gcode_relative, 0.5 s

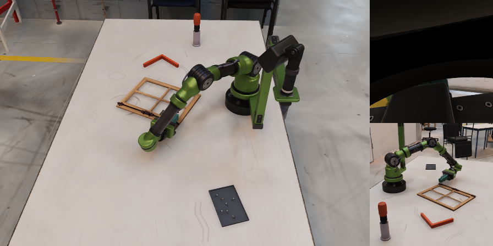R 307 153 46, -40 -89 -23, 91 -42 0, 6. Camera 219 1229 1043, 3 -72 -69, -100 -4 -1

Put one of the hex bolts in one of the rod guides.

G91 G1 X-3.7 Y0.2 Z-5.7 A0.0 B0.0 C0.0 S0.0
